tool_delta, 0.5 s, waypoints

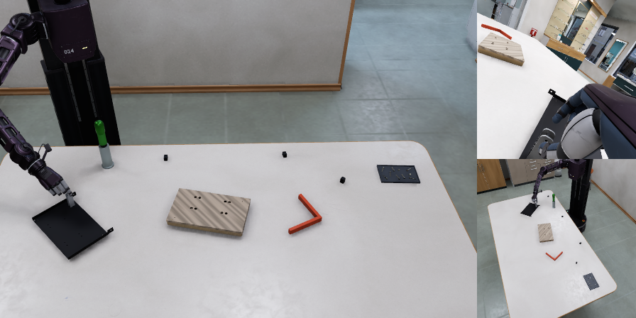R -591 1252 1240, 40 92 -1, 67 -29 -68, 17, tips 12 19 104, 13 60 105, 6 36 62, -8 34 56, -18 32 50. Base. Camera 1328, 0 66 75, 100 -1 0

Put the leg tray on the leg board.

R488487539t499500500i500500500m500500500r500500500l500500500 B500500500
